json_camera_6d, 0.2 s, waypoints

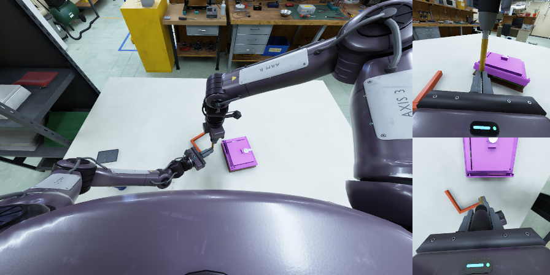R 32 1 634, -1 50 86, 29 83 -48, 34. L 24 70 741, 80 -38 46, 57 71 -41, 3. Base. Head 0 60. Camera 758, 0 -50 -87
{"right": {"position": [0.032, 0.001, 0.634], "rotation": [0.956, -0.247, 0.156, 0.292, 0.829, -0.477], "gripper": 0.034}, "left": {"position": [0.024, 0.070, 0.741], "rotation": [0.167, -0.589, -0.790, 0.572, 0.711, -0.409], "gripper": 0.003}, "base": [0.000, 0.000, 0.000], "head": [0.000, 1.048]}

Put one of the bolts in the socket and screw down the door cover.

{"right": {"position": [0.032, 0.000, 0.633], "rotation": [0.957, -0.248, 0.153, 0.291, 0.830, -0.475], "gripper": 0.000}, "left": {"position": [0.024, 0.070, 0.741], "rotation": [0.170, -0.588, -0.791, 0.572, 0.712, -0.407], "gripper": 0.007}, "base": [0.000, 0.000, 0.000], "head": [0.000, 1.049]}
